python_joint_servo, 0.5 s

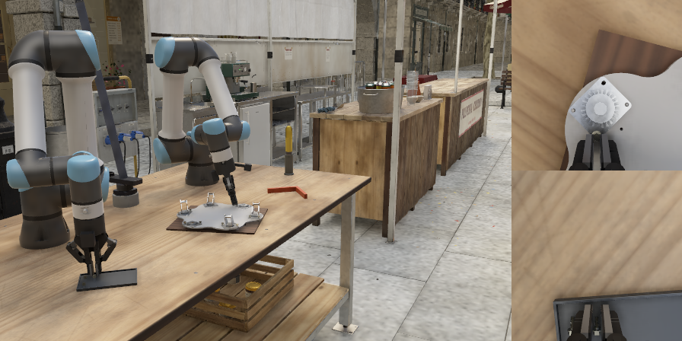R joints -41 3 139 137 89 -169, 410 -539 30, -6 7 -100, 78 63 0, 8. L joints 29 12 128 147 102 63, 424 120 51, 19 13 -97, 57 -82 0, 6. Camera 1423 -1412 576, -49 84 -23, 86 50 -2
right.servo_j([-0.707, 0.057, 2.422, 2.391, 1.555, -2.958])
right.gripper.move(0.008)
left.servo_j([0.510, 0.217, 2.242, 2.565, 1.779, 1.104])
left.gripper.move(0.006)

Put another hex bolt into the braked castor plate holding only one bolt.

right.gripper.move(0.000)
left.gripper.move(0.000)
